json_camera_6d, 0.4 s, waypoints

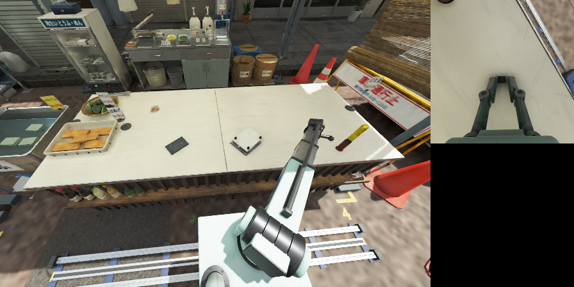R 686 41 1020, 33 69 64, -42 72 -55, 24. Base. Head -5 52. Camera 852, 0 -61 -79
{"arm": {"position": [0.686, 0.041, 1.020], "rotation": [0.844, 0.084, -0.530, -0.419, 0.720, -0.553], "gripper": 0.024}, "base": [0.000, 0.000, 0.000], "head": [-0.094, 0.915]}

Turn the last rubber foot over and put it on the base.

{"arm": {"position": [0.693, 0.041, 1.015], "rotation": [0.903, 0.392, -0.174, -0.419, 0.719, -0.554], "gripper": 0.024}, "base": [0.000, 0.000, 0.000], "head": [-0.095, 0.915]}
